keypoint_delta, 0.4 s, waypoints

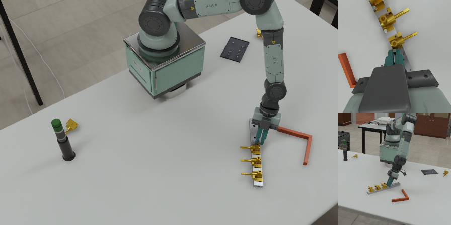R 340 1234 827, -12 93 -36, -95 0 32, 8. Camera 1276, 0 79 61, 100 0 0

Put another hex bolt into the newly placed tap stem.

R500504499492502504508502499
